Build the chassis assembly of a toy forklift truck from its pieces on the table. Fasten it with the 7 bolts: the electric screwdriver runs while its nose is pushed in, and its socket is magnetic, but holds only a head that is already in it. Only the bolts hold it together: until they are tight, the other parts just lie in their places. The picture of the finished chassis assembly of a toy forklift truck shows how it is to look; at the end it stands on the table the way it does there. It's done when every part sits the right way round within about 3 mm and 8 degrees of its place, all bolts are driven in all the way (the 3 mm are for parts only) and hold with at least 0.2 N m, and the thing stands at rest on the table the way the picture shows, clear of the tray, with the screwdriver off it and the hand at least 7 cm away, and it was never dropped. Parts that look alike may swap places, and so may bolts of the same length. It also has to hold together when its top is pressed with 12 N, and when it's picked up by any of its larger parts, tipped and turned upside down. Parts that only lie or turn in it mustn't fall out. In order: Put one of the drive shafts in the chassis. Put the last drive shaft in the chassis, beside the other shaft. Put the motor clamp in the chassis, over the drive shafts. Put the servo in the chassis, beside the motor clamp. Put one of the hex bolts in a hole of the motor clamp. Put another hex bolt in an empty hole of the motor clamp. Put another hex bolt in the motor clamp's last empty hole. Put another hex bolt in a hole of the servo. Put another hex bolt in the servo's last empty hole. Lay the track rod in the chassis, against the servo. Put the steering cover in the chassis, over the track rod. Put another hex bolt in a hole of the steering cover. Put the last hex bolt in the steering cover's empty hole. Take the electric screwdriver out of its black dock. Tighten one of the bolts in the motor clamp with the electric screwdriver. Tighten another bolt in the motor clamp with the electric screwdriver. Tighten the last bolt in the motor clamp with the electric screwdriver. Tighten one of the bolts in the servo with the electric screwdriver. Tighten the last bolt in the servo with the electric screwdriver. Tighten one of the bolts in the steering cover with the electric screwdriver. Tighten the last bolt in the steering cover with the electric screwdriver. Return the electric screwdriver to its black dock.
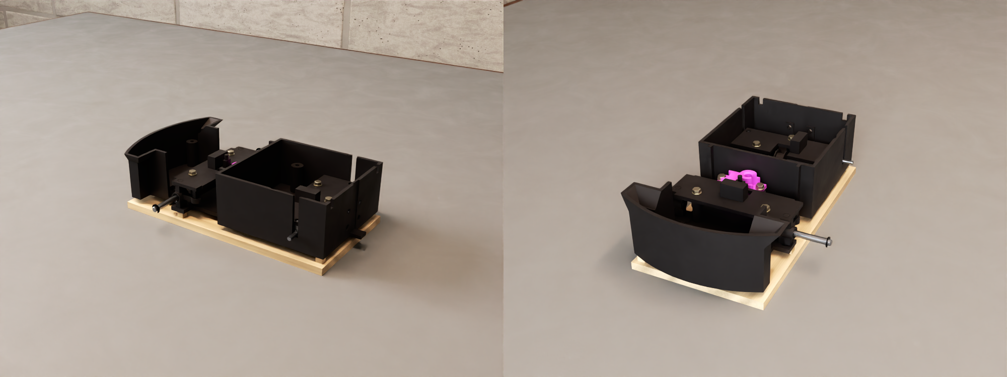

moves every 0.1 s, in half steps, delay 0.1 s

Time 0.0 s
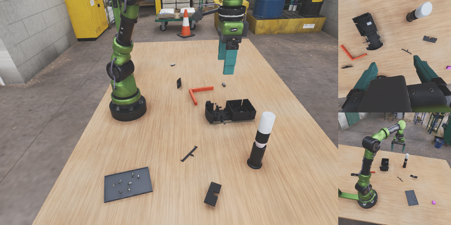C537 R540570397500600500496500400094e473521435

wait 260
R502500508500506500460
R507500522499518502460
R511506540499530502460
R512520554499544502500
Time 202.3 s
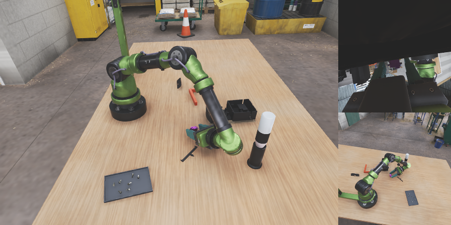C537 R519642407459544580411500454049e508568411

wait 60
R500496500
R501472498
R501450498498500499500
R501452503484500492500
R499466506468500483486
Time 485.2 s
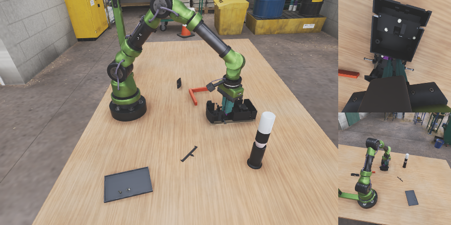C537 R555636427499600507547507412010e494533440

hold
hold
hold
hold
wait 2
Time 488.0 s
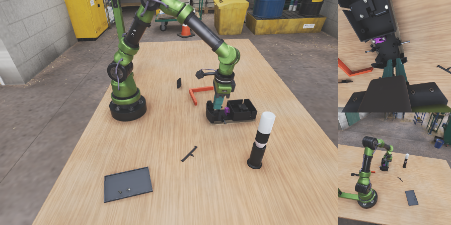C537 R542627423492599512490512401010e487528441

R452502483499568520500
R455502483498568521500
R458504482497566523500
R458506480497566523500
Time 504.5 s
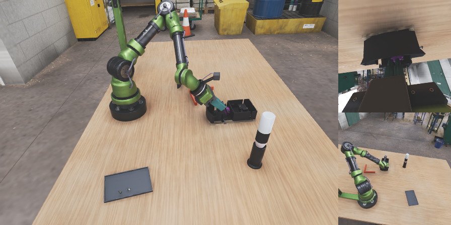C537 R552634430572569505493500600005e496549490

R498516499
R498514499
R500512500
R500510500e506514506
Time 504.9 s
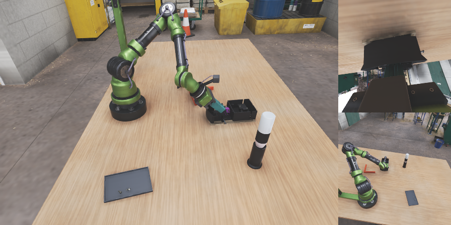C537 R551636430572569505493500600005e498551490

R500508500
R500506500
R502504501
hold
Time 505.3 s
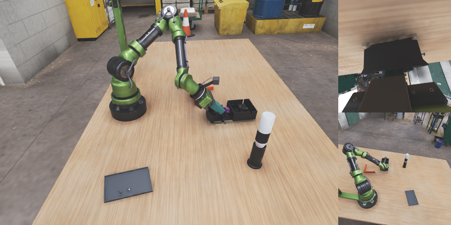C537 R552638430572569505493500600005e499553490

R499504502
R500504500
hold
hold
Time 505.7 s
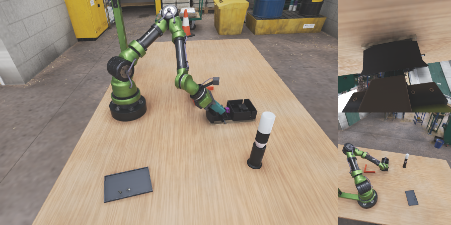C537 R552639431572569505493500600005e499554490

hold
hold
hold
hold
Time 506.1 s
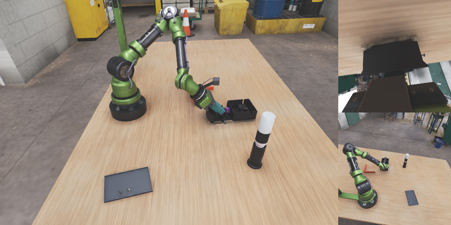C537 R552639431572569505493500600005e500554490

hold
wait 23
R500500500
R500502500
hold
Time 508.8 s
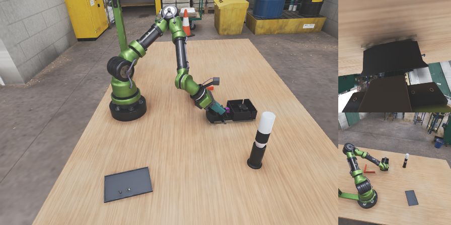C537 R552639430572569505493500600005e500554490

R500504500
R500504500500500500515
R500502500500500500506
hold
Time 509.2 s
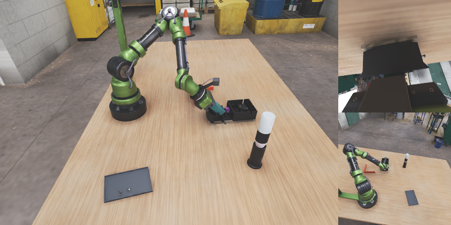C537 R552639430572569505493500600005e500554490

hold
R500500500
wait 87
R500498500
R502480501
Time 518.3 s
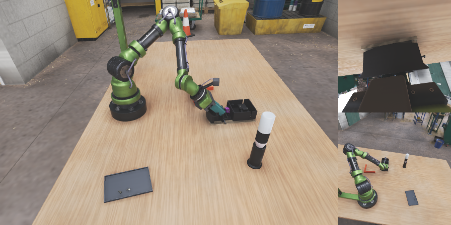C537 R552639430572569505493500600011e500554490

R502462505499500502500
R499460522494494511500
R499470540488486518500
R498482563480476530500
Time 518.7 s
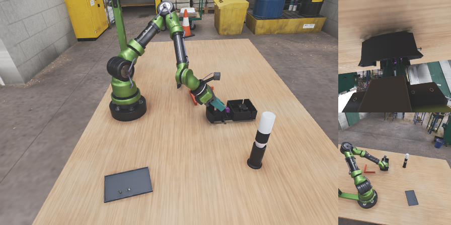C537 R552633432570572504492502600011e494549492

R495492581475468539503e429468530
R492498582477466540500e436454500
R488502573481468535500e452440467
R485502567486470531495e468448458
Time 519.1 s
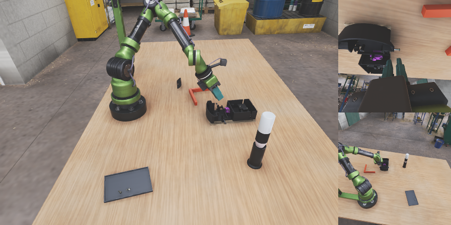C537 R551631448548587504469513594014e480541497

R484500564488470532500e480466469
R478500570490466536500e492484482
R469502579490462540505e499492488
R460504587492458545500e508496486
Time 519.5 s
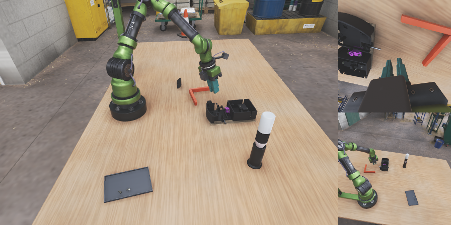C537 R547631463525597504445511583014e475533490

R454506591495454547500e520500484
R447506590500452547500e528502481
R442504587504452548500e535508480
R440502583508454549500
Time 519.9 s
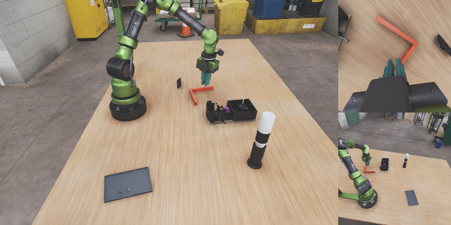C537 R536632484486599502418487556009e480533486

R434506581510454549500
R429512578515456549500
R426514574519458549500
R429516569523464546500
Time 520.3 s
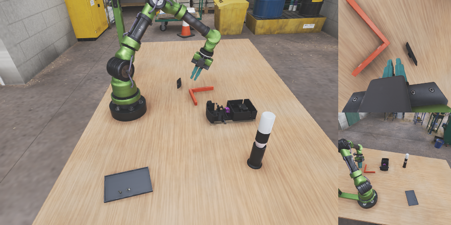C537 R524633499456590500414458529009e486538489

R437516559523470542500
R458522541516478529500
R480528521509488516500
R494520508
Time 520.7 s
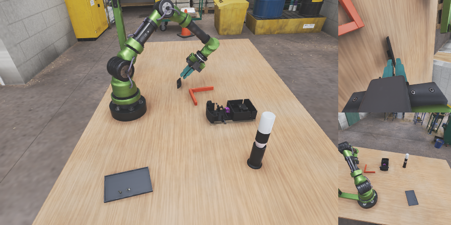C537 R511638512431572498428431501009e494549492

R499508502
hold
hold
hold
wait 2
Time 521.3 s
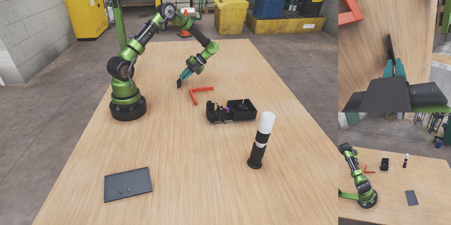C537 R510640513430571499429430500009e494549493

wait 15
R496504503
R489510503
R487512502
R492510502
R495508502
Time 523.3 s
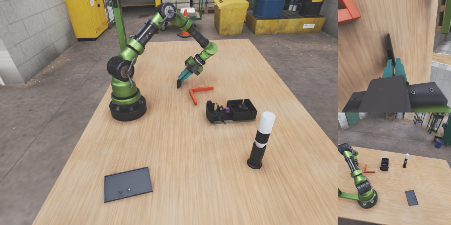C537 R509641513430571499429430500009e494550493

R495506502
R497504501
hold
hold
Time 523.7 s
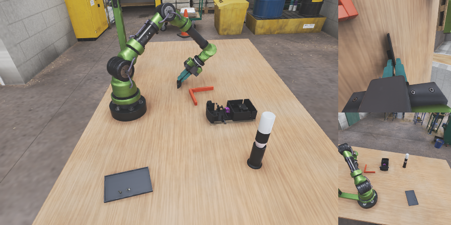C537 R508643514430571499429430500009e494550494

R500500500500500500491
hold
hold
hold
hold
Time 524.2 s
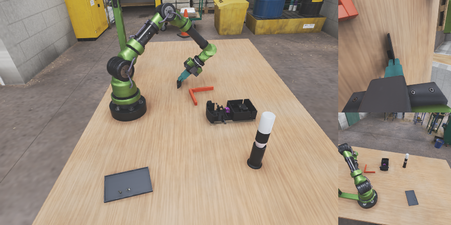C537 R508643514430571499429430500003e494550494

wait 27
R500498500
R500494500
R502486501
R503476499
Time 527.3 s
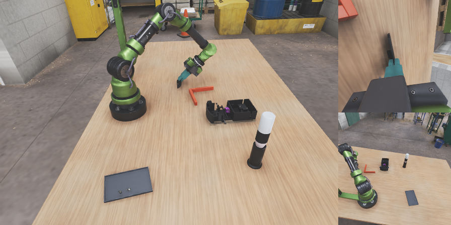C537 R508642514430571499429430500003e493550494

R506466497504500497500
R518450487507496490500
R538442475513492480500
R565450464523490465500
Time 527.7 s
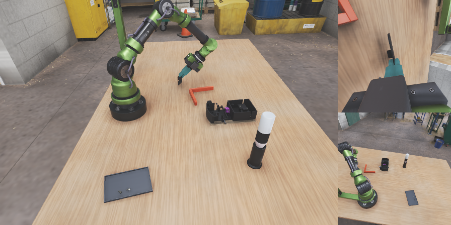C537 R511633512434575500425434495003e490542489

R587464456529486454500
R598478453528482447500
R603488451526478443500
R606494450522478442500
